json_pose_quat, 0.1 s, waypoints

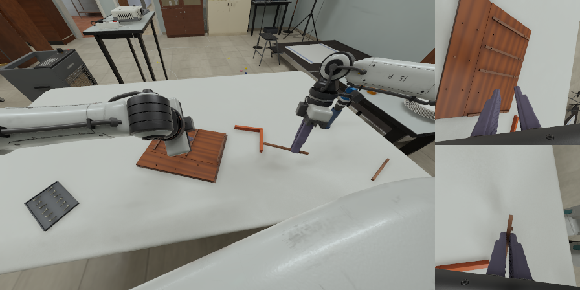R 350 -395 90, -19 15 -97, -76 60 24, 6. L 498 -49 141, 58 -23 -78, 80 -4 60, 27. Base. Head -20 50. Camera 142 -27 492, 60 -22 -77, -34 -94 0
{"right": {"position": [0.350, -0.395, 0.090], "rotation": [0.052, 0.432, -0.894, -0.108], "gripper": 0.006}, "left": {"position": [0.498, -0.049, 0.141], "rotation": [0.294, 0.706, 0.626, 0.148], "gripper": 0.027}, "base": [0.000, 0.000, 0.000], "head": [-0.348, 0.874]}

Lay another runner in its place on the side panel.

{"right": {"position": [0.371, -0.321, 0.098], "rotation": [0.066, 0.495, -0.846, -0.185], "gripper": 0.000}, "left": {"position": [0.461, -0.061, 0.152], "rotation": [0.296, 0.755, 0.553, 0.191], "gripper": 0.022}, "head": [-0.345, 0.876]}
